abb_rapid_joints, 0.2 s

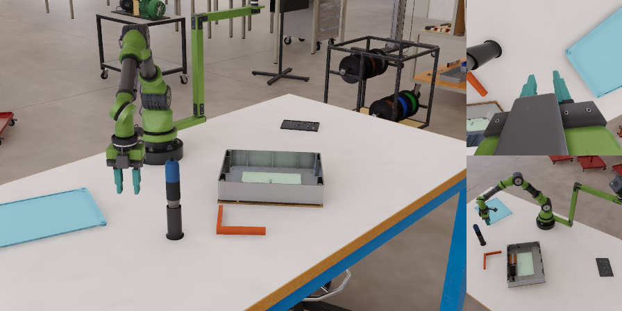R joints 53 34 7 87 -24 70 -15, 320 -352 107, 0 0 -100, -75 -66 0, 36. Camera 1523 -1155 803, -65 65 -39, 71 71 0
MoveAbsJ [52.9,34.0,7.5,86.7,-24.3,70.4,-15.1], vmax, fine, tool0;
g_MoveTo 35.8;

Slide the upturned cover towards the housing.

MoveAbsJ [53.7,36.1,0.2,83.9,-19.6,70.7,-15.3], vmax, fine, tool0;
